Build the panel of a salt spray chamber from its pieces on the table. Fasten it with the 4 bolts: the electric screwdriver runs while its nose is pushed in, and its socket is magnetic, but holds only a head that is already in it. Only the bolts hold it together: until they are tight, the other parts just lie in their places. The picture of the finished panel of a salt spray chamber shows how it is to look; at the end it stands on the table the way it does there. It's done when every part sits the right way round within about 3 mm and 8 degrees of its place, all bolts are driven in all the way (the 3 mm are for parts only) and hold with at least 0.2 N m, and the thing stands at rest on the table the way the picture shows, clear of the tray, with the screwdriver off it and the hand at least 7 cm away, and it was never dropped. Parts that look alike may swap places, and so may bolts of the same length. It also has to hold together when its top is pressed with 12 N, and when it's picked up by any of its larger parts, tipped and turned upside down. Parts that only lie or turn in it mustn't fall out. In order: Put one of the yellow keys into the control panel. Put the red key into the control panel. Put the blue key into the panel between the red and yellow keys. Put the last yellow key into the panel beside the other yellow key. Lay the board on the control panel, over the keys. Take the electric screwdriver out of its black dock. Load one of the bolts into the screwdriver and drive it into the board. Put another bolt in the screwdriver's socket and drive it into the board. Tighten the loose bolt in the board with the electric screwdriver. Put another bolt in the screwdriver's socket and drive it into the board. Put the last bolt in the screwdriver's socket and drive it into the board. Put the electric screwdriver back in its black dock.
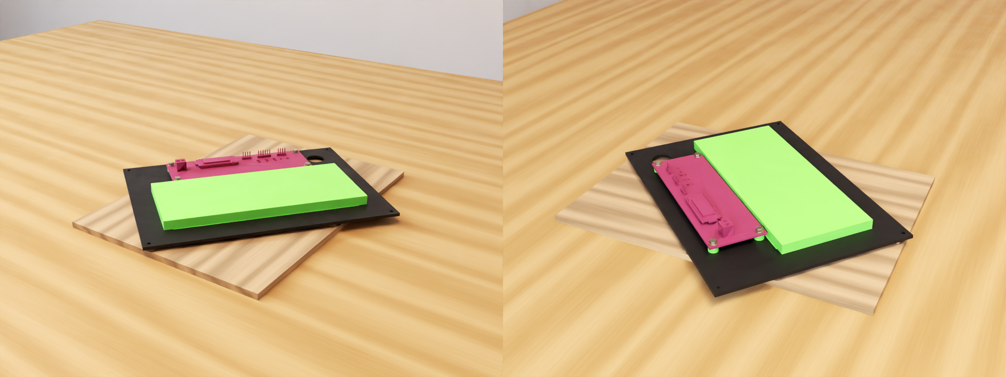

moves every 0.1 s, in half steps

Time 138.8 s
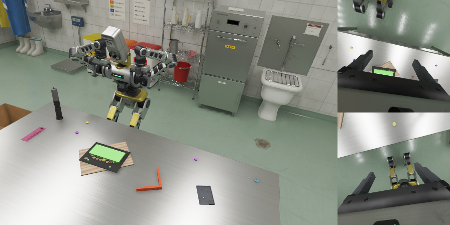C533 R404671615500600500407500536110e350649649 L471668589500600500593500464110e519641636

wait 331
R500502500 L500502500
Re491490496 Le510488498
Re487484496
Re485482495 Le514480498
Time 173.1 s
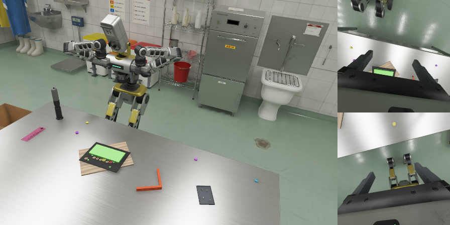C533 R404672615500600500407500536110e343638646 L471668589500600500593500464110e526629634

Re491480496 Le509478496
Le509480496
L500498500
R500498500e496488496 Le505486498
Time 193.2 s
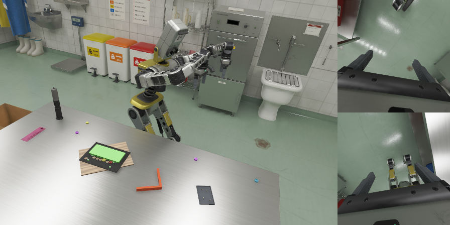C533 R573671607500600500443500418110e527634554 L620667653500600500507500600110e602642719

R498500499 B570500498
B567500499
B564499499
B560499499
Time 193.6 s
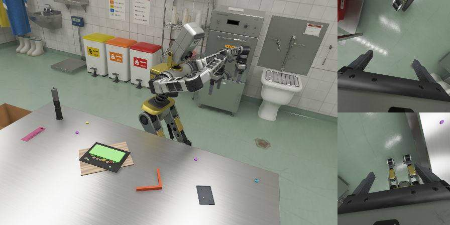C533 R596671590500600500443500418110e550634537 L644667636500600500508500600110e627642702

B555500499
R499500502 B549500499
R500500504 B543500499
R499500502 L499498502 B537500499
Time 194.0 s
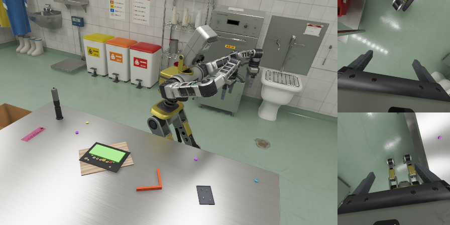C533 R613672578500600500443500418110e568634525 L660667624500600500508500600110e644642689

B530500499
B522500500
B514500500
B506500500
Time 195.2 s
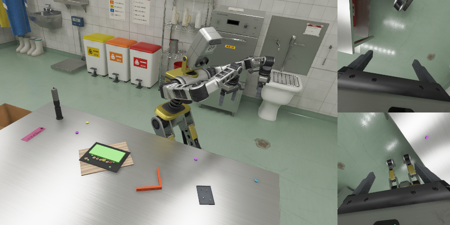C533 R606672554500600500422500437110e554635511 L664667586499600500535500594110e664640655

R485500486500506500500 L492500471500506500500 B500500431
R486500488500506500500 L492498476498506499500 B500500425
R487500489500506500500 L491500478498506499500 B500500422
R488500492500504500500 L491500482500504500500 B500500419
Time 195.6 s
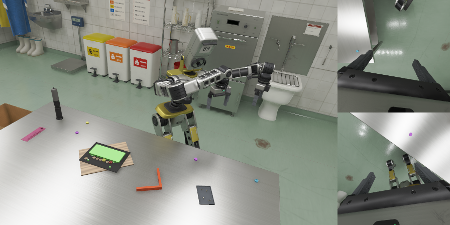C533 R587672541500600500408500460110e528635510 L651667555500600500559500581110e669639624

R491498496500502500500 L493500487501504498500 B500500418
R495500497500502500500 L496500494 B500500418
B500500419
B500500421
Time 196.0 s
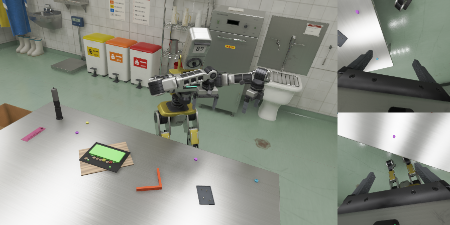C533 R567672533500600500401500485110e501635518 L633667531500600500578499563110e666639592

R504500502 L503500504 B500500424
R505500503500498500500 L506500505499498502500 B500500429
R510500503500496500500 L511500510499496502500 B500500435
R514500503500494500500 L516500513500494500500 B500500442
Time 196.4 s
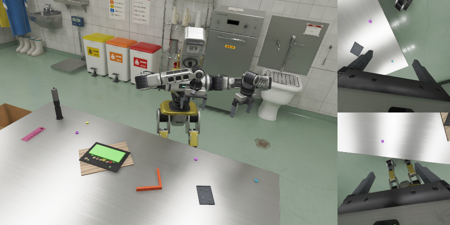C533 R551672531500600500400500503110e482635529 L615667516500600500588500547110e660639568

R517500502500494500500 L520500514500494500500 B500500449
R520500501500494500500 L523500516500494500500 B500500457
R522500500500494500500 L527500518500494500500 B500500466
R524500501500492500500 L529500519500492500500 B500500476
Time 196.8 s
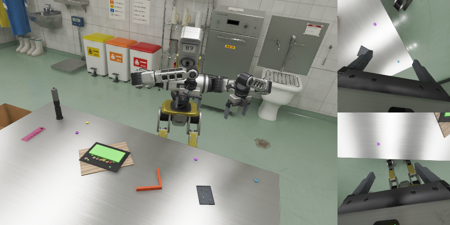C533 R545672531500600500401500511110e475635538 L608667511500600500591500541110e656641557

R527500500500492500500 L530500520500490500500 B500500486
R527500500500492500500 L533500519500490500500
R524500501500492500500 L531500518500492500500
R518500500500492500500 L522500513500494500500e514500521
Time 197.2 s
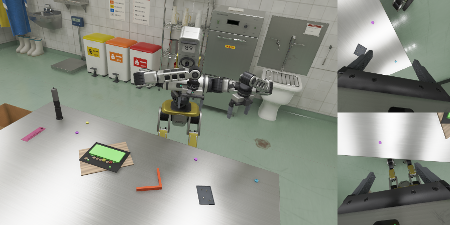C533 R549672531500600500400500506110e479635538 L613667514500600500589500546110e659643559

R509500500 L511500510
R504500500
L502500501
hold
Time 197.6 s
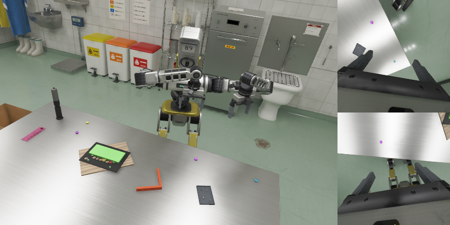C533 R550672531500600500400500505110e480635538 L614667515500600500589500546110e660642561

hold
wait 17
R500500500500504500500e498492504 L496506500
R500502500500512500500e497478510 L491514500
R500500500500528500500 L479530498e498494499
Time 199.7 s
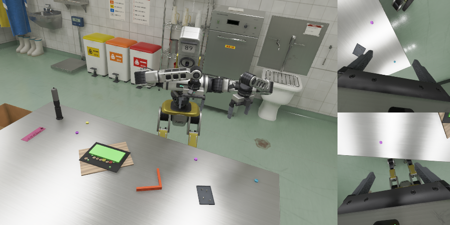C533 R550672531500600500400500509110e480633539 L613668515500600500589500546110e660643561

R502500501500544500500 L464548495500502500485
R500500500500560500500 L451564495
R500502500500574500500e497478514 L444576496500502500467
R500500500500576500500 L438582494e481512470
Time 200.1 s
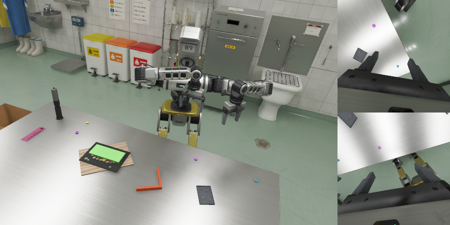C533 R550672531500600500413500549110e480629541 L603681514500600500589500545077e658644557

R500498500500566500500 L435586492500502500480
R500498500501550498500 L436586490
R500500500501532498500 L437586491499502502480
R500500500500516500500 L442586491499502502500
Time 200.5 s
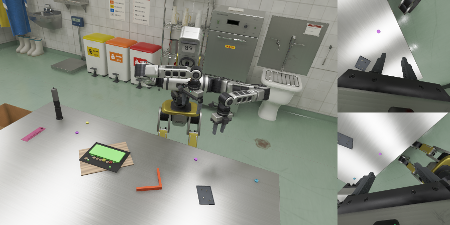C533 R550672531500600500437500578110e479626543 L590699512501600500590499544037e652648549

L447588494499502502493e465524462
L449590495500502500500
R500500500500500500500 L446588495500504500500
L444590496
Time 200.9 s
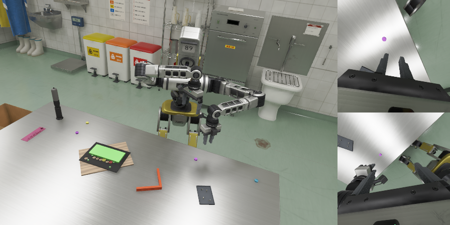C533 R550672531500600500439500580110e479626543 L578719511501600501591499542030e643654540

L445592497499502502500
L452588498
L462578496
L472558497e468524484
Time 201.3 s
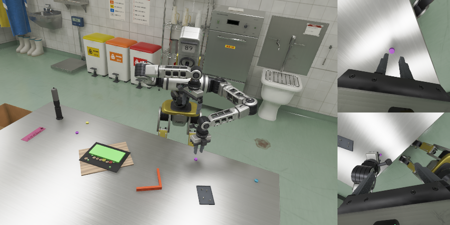C533 R550672531500600500440500580110e479626543 L568737511500600501591500541030e633663534

L484538501
L492518503
L497506501500502500500
hold
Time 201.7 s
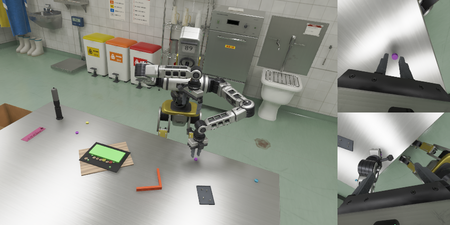C533 R550672531500600500439500580110e479626543 L566742511500600500591500541030e631665532

hold
hold
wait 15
L503504499
L504506500
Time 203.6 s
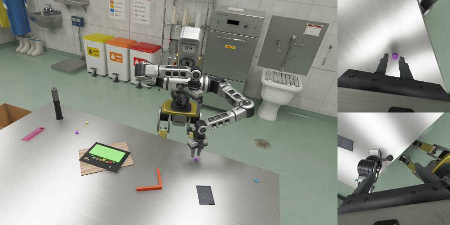C533 R550672531500600500439500580110e479626543 L566743511500600500591500540030e631665532

L504508500
L504510500
L505510498
L504510497
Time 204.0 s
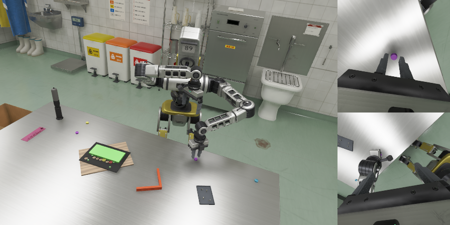C533 R550672531500600500439500580110e479626543 L567744511500600500591500540030e631666533

L503508499
L501510498
L501510498
L500510500
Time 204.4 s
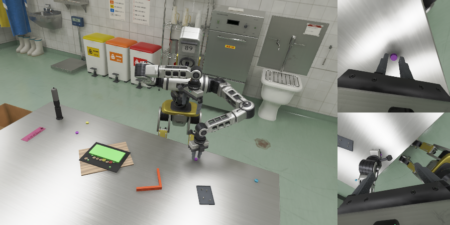C533 R550672531500600500439500580110e479626543 L567747510500600500591500541030e631667533

L502508501
L502508501
L502508501
L499506502
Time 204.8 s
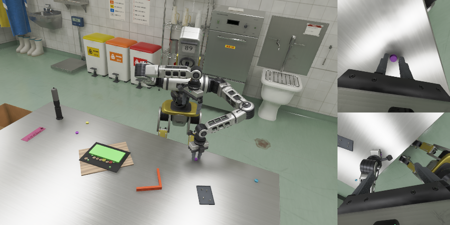C533 R550672531500600500439500580110e479626543 L567748510500600500591500540030e631668533

L499506502
L500506500
hold
L500504500
L498506499
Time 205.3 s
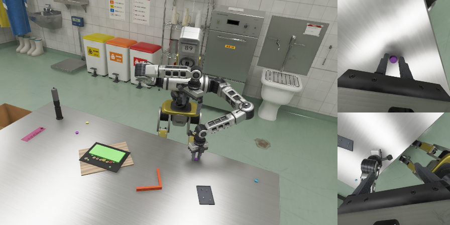C533 R550672531500600500439500580110e479626543 L567749510500600500591500540029e631669533

L498510499
L500500500
hold
hold
hold
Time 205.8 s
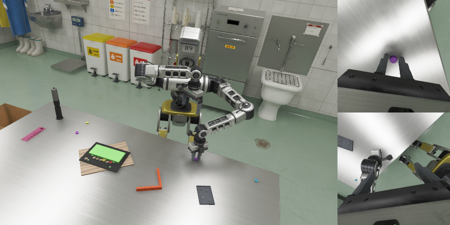C533 R550672531500600500439500580110e479626543 L567749510500600500591500540030e631669533

hold
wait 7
L498496499
L498494499500500500497
L498492499
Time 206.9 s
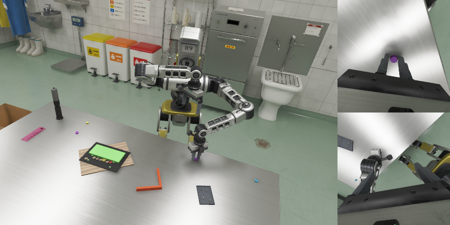C533 R550672531500600500439500580110e479626543 L567748510500600500591500540027e631668533

hold
L503498499
hold
L500500500
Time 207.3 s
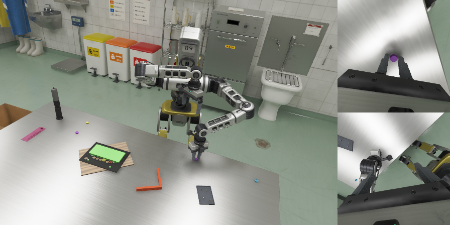C533 R550672531500600500439500580110e479626543 L567748510500600500591500541027e631668533

hold
hold
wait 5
L500500500500500500482
hold
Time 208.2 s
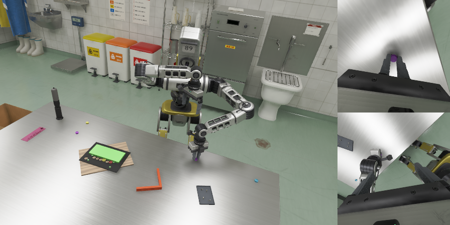C533 R550672531500600500439500580110e479626543 L567748510500600500591499541017e631668533

hold
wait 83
L500498500
R499506493500500491500 L500490500
R499516484498500481491 L500478500499500502500
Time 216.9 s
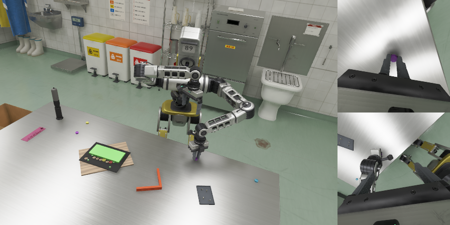C533 R550673530504600500440503580110e478627543 L567746510500600500591500541017e631668533

R496528471497500465500 L499462497500500513500
R494536463498500450475 L497448492500500527500
R494538463498500441500 L493438487502500541500
R495534466499500439482 L488432487504500551500
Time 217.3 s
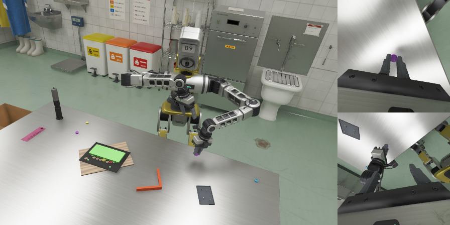C533 R549680523540592498445526579070e461639542 L566735508478597501589520541017e640665537

R496528467497500438500 L487434487503500557500
R496524464497500438482 L485436486502500559500
R495524466497500438500e431594535 L485438486503500560500
R496524469499500439483 L487438487504500558500
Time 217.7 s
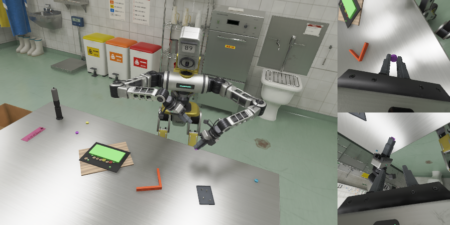C533 R548685515576565497462549579034e444660547 L563721506439579503573555542017e652670547

R496522471497500438500 L488438487503500557500
R496522469497500438500 L490438488503500557500
R494522463497500440500 L489434486502500559500
R496522460497500440500 L487432485502500559500
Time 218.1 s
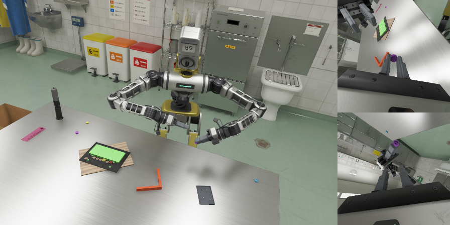C533 R547690508597525496487562577030e438683555 L561707503412547504544579543017e657677554

R505524458498500441500 L487430485504500555500
R515524461497500443500 L485430486504500551500
R522514473497502456500 L485448490502500537500e492522498
R522504487498502472500 L487468496500500522500
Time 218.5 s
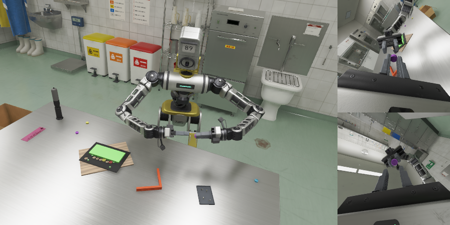C533 R550694501599489495511563577030e449706560 L558695500402517504517588544017e656684555

R513496496 L491484500
R505500498500500496500 L496496500501500503500
hold
hold
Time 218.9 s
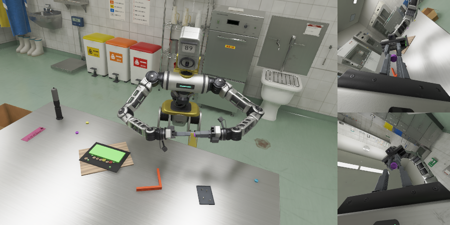C533 R551693501599486495513563576030e452709560 L557694500401514504515588544017e656685555

hold
hold
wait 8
R500500500500500500493
R503500499
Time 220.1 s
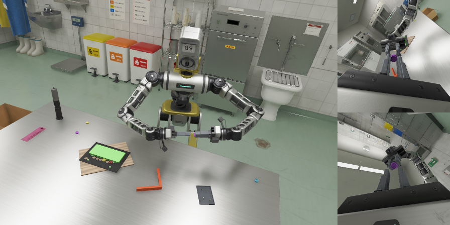C533 R551693501599486495513563576023e452709560 L557694500401514504515588544017e656685555

R505500498500500500493
R509502500
R511502501500500500496
R513500502
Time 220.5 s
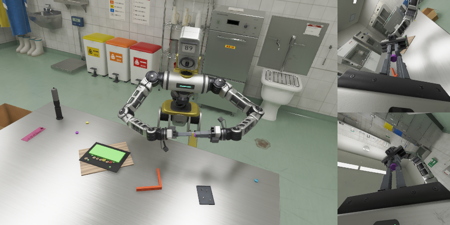C533 R553694501599486495513563576012e453710559 L557694500401514504515588544017e656685555

R511500501
R509498500
R508498497
R508498497
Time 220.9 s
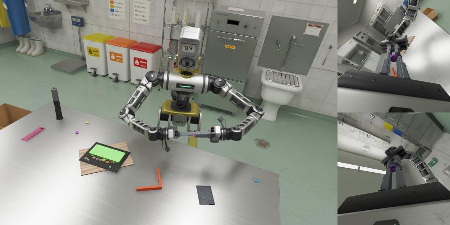C533 R555693501599486495513563576012e455710558 L557694500401514504515588544017e656685555

R507500499
hold
R504500500
R504500500
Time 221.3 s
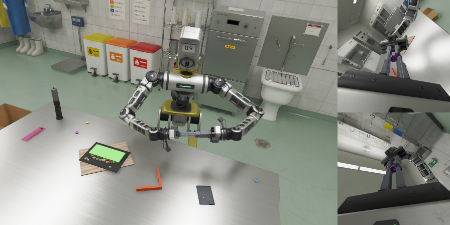C533 R556693500599486495513563576012e455710558 L557694500401514504515588544017e656685555

R504500500 L499500502
R506500501
R508498502
R509498500
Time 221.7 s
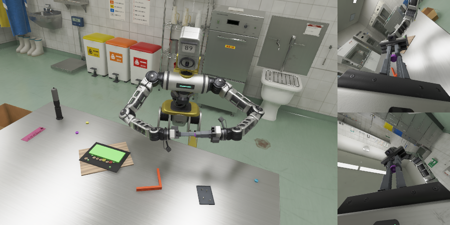C533 R556693500599486495513563576012e455710558 L558694500401514504515588544017e656685555

R499500502 L498500499
R497500501
hold
hold
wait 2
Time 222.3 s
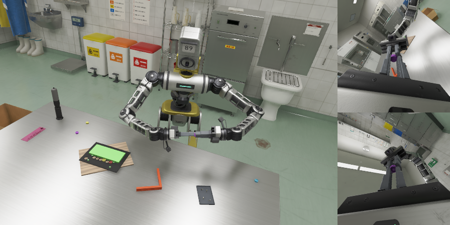C533 R556693500599486495513563576012e455710558 L557694500401514504515588544017e656685555

R500500500500500500508
R499500502
R499500502500500500509
hold
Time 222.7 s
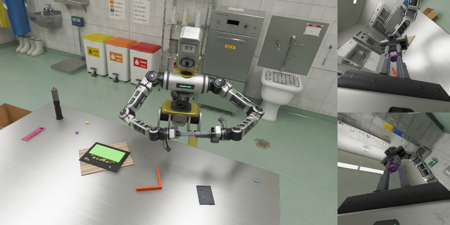C533 R556693501599486495513563576026e455710558 L557694500401514504515588544017e656685555

hold
hold
R504500500
hold
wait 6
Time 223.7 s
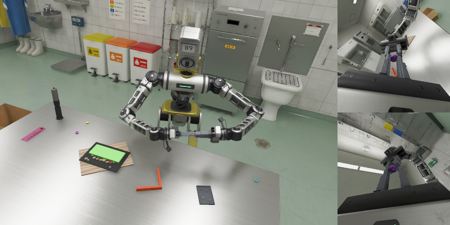C533 R556693501599486495513563576026e456710558 L557694500401514504515588544017e656685555

R500500500500500500483
hold
hold
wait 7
L500500500500500500514
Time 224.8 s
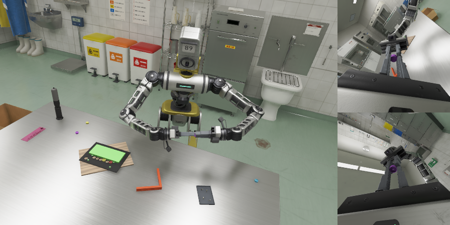C533 R556693501599486495513563576019e456710558 L557694500401514504515588544017e656685555

L500500500500500500507
hold
hold
L500500500500500500504
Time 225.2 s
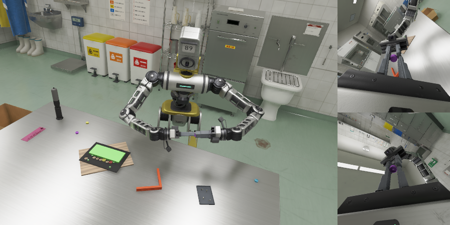C533 R557693501599486495513563576019e456710558 L557694500401514504515588544024e656685555

hold
L502500501
L506500501
L515500501
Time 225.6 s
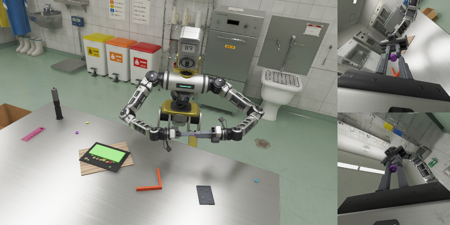C533 R556693501599486495513563576019e456710558 L558694500401514504515588544028e656685555

L521500499
L520498496
L513498497
hold
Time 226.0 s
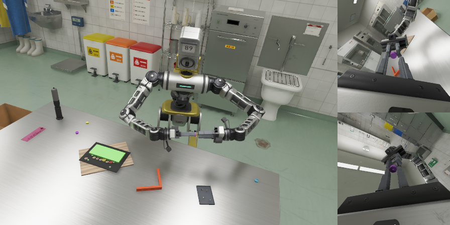C533 R556693501599486495513563576019e456710558 L562693500401514504515588544028e657684556

hold
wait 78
R497500501 L503500499
R490502502 L512500499
R477506502504498502500 L523500498504498497500
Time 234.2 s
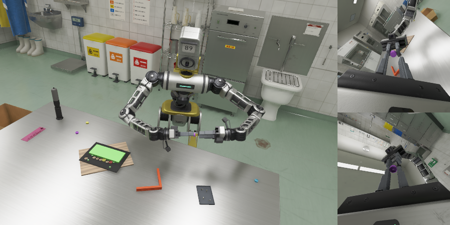C533 R555693501599486495513563577019e455710558 L563693500401514504515588545028e658684557

R457510501512498508500 L539506493513496491500
R437516500521498515500 L556514486527494482500
R418522499534498522500 L579526477541490471500
R403528496545500527500 L591538474555484463500
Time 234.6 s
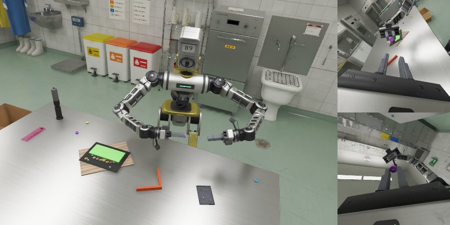C533 R540697501600499495505548588019e445704561 L577697496404529503524572565028e661680559

R398532494554502531500 L595546472564476456500
R400532494556504535500 L594550473567468451500
R398532494559510539500 L593552475569460447500e502458492
R395532494563516540500e458428517 L595554476567450446504
